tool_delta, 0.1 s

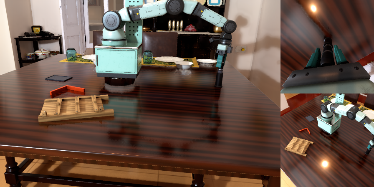R 487 292 1388, -6 100 5, 60 0 80, 45. Camera 429, 0 33 94, 100 -1 0

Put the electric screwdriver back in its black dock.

R500500500500500500515
